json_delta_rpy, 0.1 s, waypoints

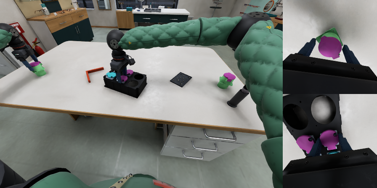R 624 184 85, 0 0 -100, -95 30 0, 51. L 703 839 75, 0 0 -100, 93 36 0, 84. Base. Camera 141 16 463, 69 8 -72, 12 -99 0

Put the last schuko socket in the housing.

{"right": {"position": {"x": 0.0, "y": -0.1, "z": 0.1}, "rotation": {"roll": 0.0, "pitch": -0.3, "yaw": -0.1}, "grip": 0.56}, "left": {"position": {"x": 0.1, "y": -0.1, "z": 0.1}, "rotation": {"roll": -0.1, "pitch": -0.1, "yaw": 0.2}, "grip": 0.40}}
